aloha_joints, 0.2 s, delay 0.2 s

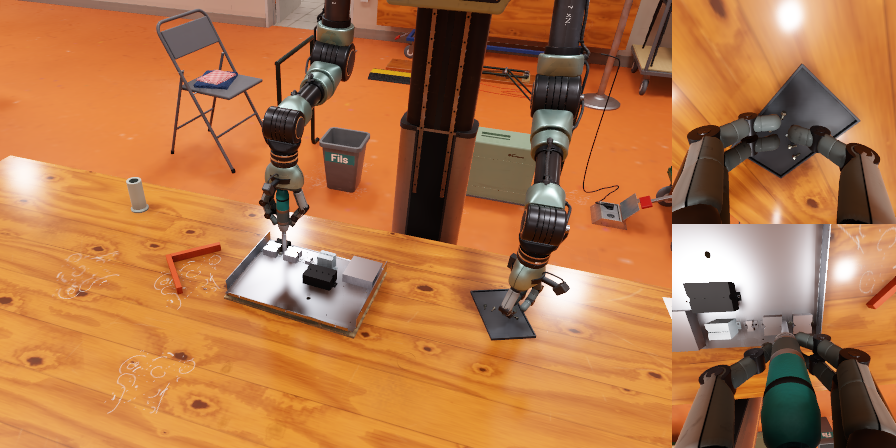R joints -9 4 96 3 -87 93, 370 -268 124, 1 -3 -100, -5 -100 3, 18, tips 0 -18 145, 12 20 146, -12 16 146. L joints 5 4 64 6 -72 149, 392 271 27, -7 -2 -100, 88 -48 -5, 7, tips 0 12 130, 12 -11 131, -12 -11 130. Torso joints 932. Base. Camera 1317 167 827, -78 -26 -57, -32 95 2
[0.081, 0.078, 1.109, 0.105, -1.260, 2.598, 0.05, 0.000, 0.012, 0.130, 0.012, -0.011, 0.131, -0.012, -0.011, 0.130, -0.148, 0.077, 1.680, 0.049, -1.515, 1.626, 0.15, 0.000, -0.018, 0.145, 0.012, 0.020, 0.146, -0.012, 0.016, 0.146, 0.932, 0.000, 0.000, 0.000]

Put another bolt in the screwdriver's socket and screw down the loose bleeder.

[0.082, 0.077, 1.109, 0.105, -1.262, 2.599, 0.05, 0.000, 0.013, 0.130, 0.012, -0.011, 0.131, -0.012, -0.011, 0.130, -0.144, 0.075, 1.658, 0.049, -1.502, 1.625, 0.03, 0.000, 0.006, 0.134, 0.012, -0.005, 0.135, -0.012, 0.000, 0.139, 0.932, 0.000, 0.000, 0.000]
